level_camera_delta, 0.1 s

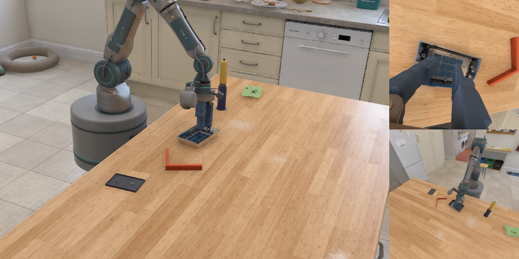R 54 851 1765, 0 97 -26, -57 -22 -79, 35. Base. Camera 914, 1 44 90, 100 -3 0

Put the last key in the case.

R500499500500500500493
